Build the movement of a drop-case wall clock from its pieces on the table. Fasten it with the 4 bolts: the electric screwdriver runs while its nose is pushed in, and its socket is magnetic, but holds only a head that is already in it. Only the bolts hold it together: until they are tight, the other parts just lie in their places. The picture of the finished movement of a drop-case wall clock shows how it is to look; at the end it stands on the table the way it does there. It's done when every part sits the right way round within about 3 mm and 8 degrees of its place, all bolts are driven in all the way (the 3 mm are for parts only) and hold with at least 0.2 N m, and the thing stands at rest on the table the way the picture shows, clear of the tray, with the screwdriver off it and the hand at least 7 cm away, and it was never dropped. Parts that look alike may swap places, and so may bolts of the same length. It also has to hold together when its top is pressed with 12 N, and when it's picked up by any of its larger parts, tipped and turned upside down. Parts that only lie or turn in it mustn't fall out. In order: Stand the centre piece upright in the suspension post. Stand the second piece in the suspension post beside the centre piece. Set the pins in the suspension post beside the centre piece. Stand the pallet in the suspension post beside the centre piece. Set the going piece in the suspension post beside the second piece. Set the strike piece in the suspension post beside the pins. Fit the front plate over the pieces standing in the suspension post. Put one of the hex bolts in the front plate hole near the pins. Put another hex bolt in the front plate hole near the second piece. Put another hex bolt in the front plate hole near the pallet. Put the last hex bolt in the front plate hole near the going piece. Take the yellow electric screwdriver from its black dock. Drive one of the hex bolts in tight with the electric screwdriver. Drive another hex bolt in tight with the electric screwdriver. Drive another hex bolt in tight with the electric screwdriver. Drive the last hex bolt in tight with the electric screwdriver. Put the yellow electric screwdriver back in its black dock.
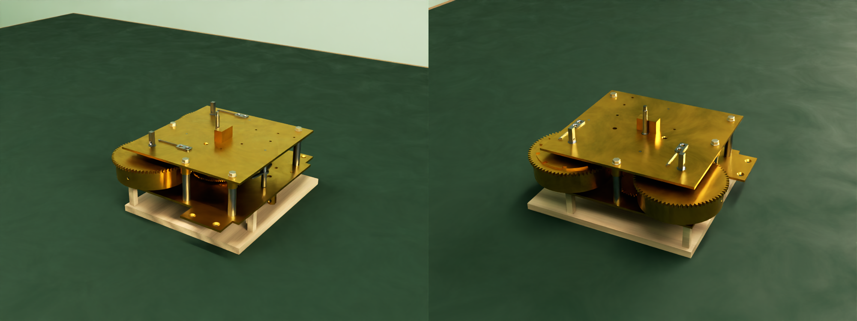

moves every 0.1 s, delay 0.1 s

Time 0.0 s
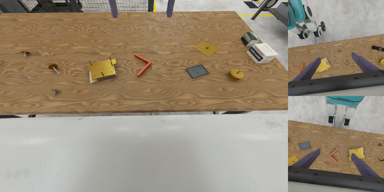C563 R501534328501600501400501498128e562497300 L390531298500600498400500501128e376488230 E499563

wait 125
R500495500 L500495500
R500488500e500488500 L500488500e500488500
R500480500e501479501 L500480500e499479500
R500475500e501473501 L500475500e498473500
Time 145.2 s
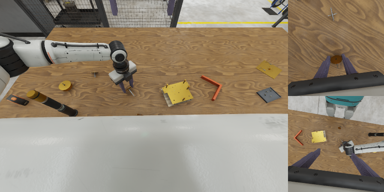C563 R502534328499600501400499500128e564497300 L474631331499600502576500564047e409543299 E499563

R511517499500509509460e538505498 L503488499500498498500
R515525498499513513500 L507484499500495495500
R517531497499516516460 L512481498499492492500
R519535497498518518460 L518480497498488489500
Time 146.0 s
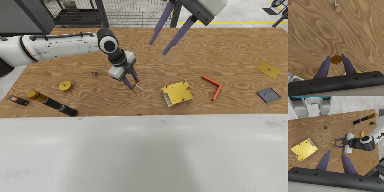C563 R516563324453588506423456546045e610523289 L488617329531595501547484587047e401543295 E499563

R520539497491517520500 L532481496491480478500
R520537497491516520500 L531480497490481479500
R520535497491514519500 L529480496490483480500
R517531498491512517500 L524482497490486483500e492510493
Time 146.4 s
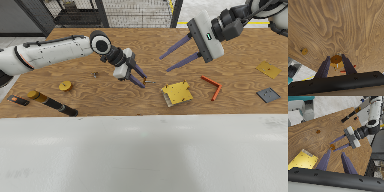C563 R525580322431572509452445568045e627537270 L502608327558581501515488598047e396549291 E499563

R511528499492509515500 L519485497491489486500
R506523500493507511500 L513489499494492490500
R503517500495505507500 L509493499496495493500
R500511501498503504500 L505496498498497496500
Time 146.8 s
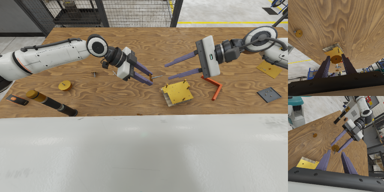C563 R527589321420559511470445578045e631542261 L508603326570571502501497600047e395551289 E499563

R497507501499501502500 L501499499499499498500
R497504500
hold
hold
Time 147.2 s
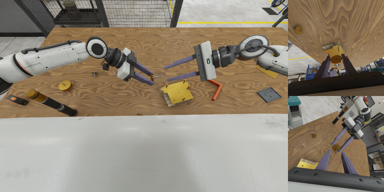C563 R527591322419558511472445579045e630543261 L508602325572570502500498600047e394552288 E499563

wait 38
R499500501
R497502501
R493505502500500499476
R489508503
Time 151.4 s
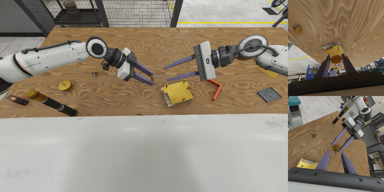C563 R526592322419558511472446579045e630544263 L508602325572570502500498600047e394552288 E499563

R486510503e493502512
R484511501
R484511501500500500500
R487510502
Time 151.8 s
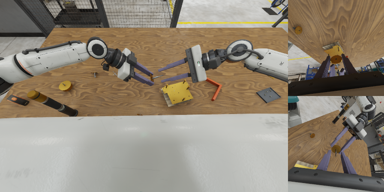C563 R519597323420559511471446579021e627547268 L508603326572570502500498600047e395552288 E499563

R491507503
R494505501
R497503500
hold
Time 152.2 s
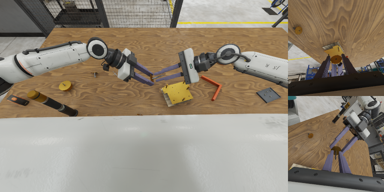C563 R516600324420559511471446579021e625548270 L508603325572570502500498600047e395552288 E499563

hold
R500499500500500500480
hold
hold
hold
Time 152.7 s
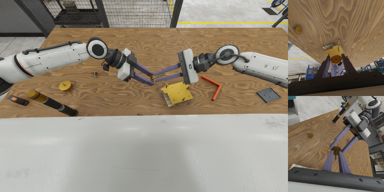C563 R515600323420559511471446579007e625548270 L508603325572570502500498600047e395552288 E499563

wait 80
L500500500500500500514
hold
hold
hold
hold
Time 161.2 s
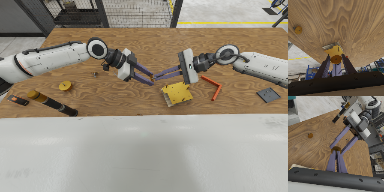C563 R515600324420559511471446579006e625548270 L508603325572570502500498600060e394552288 E499563

hold
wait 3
L499498500
L496496499
L492492499
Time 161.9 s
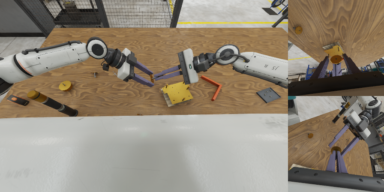C563 R515600324420559511471446579006e625548270 L508602325572570502500498600061e394552288 E499563

L489490500
R502500500499500498500 L487488502499499502500
R505501500498501496500 L485488504497497504540
R510503499496503492500 L485491508494494506540
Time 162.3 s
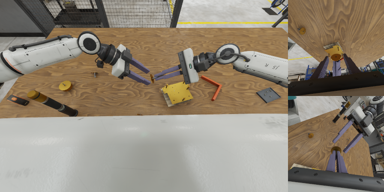C563 R516600324422561510470448580006e625547270 L502598326570572502498500600061e391548286 E499563

R515505497494505487500 L487495512492490509540
R521508496492507481500 L490502517489487513540
R526511495491509477500 L493507521487483517540
R530513496490511474500 L495510524487480519520
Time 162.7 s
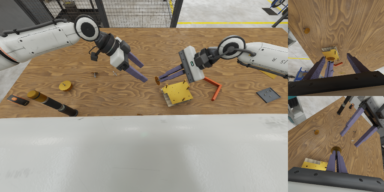C563 R525603321441580510467466588006e624541273 L497597333555584502477513596109e397542292 E499563

R534514497490513471500 L495510525488478520500
R536514496491514470500e482482525 L494511526489477520500e540479522
R536513496493514470500 L494511525491476520500
R534512497495514472500 L493510524493476519500
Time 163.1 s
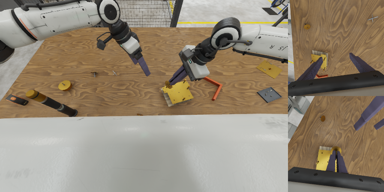C563 R540606320483598506477490597006e617532283 L495600343527596500441517579110e414531302 E499563

R530512498496513474500 L493509523495477518500
R524514498497511478500 L494508520497481516500
R518515499498508483500 L496506516498485513500
R512516498499505489500 L498503511499489509500
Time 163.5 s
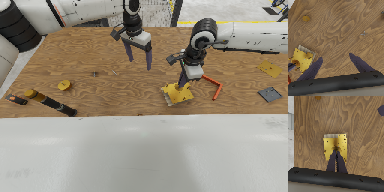C563 R550611319516599501492500600006e607531292 L493603351504600498418504557110e432529306 E499563

R507517499500503494500 L499502507500493506500
R503515499
R500512501 L500501501501499501500
R499510500
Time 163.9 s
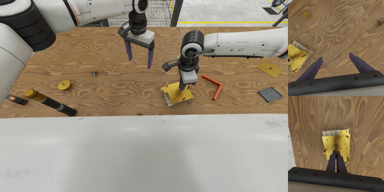C563 R552617319522598501495500600006e605533294 L492603353498600498414499551110e437529306 E499563

R499507500 L500500500
hold
hold
R500500500
hold
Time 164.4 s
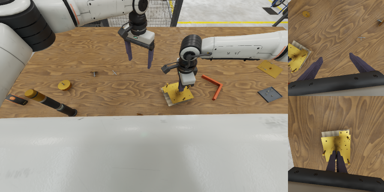C563 R552619319522598501495500600006e605534294 L493603353498600498414499551110e437529306 E499563

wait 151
R500501500
R501502500
R501503500
R501503500500499500500
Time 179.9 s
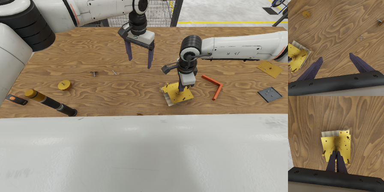C563 R552620319522598501495500600006e605535294 L493603353498600498414499551110e437529306 E499563

R501503500
hold
R501501500
R500502500
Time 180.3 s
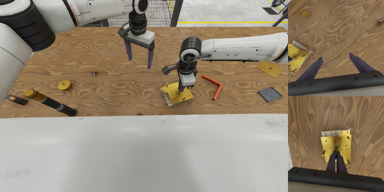C563 R553621319522598501494500600006e605535294 L493603353498600498414499551110e437529306 E499563

hold
R499503500
hold
hold
hold
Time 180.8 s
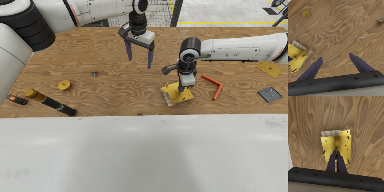C563 R553621319522598501494500600006e605535294 L493603353498600498414499551110e437529306 E499563

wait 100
R500502499
R500501499
hold
R499501498
hold
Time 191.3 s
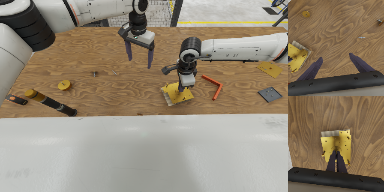C563 R553621319522598501494500600006e605535294 L493603353498600498414499551110e437529306 E499563

hold
hold
R500501499
hold
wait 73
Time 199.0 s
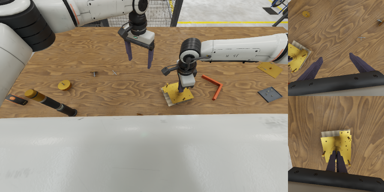C563 R553622319522598501494500600006e605535294 L493603353498600498414499551110e437529306 E499563

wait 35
R500501500
hold
R500501499500500500514
R500501499500500500506
hold
hold
hold
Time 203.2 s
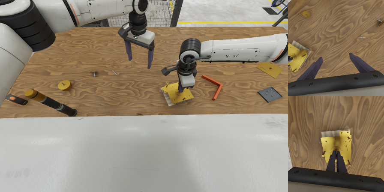C563 R553622318522598501494500600020e605536294 L493603353498600498414499551110e437529306 E499563

R500500501
hold
hold
hold
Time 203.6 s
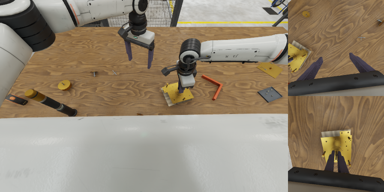C563 R553622318522598501494500600012e605536294 L493603353498600498414499551110e437529306 E499563

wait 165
E489491
E469475
E455463
E458465
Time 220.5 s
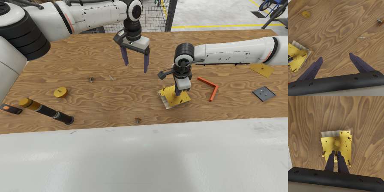C558 R544623322521598503484500599012e598537303 L481604350498600498410499543110e430530298 E493558

hold
hold
hold
hold
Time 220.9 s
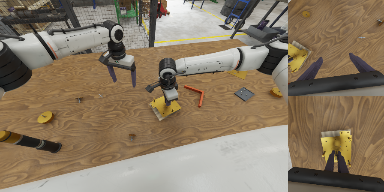C554 R536625324521598505475500597012e592538310 L470606347499600498406499534110e424531290 E488554

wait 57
L500500499
R500497500 L500501495
R500494500 L501502490500499499460
R500489500 L503504482500498499460
R500485500 L506506473499497500460
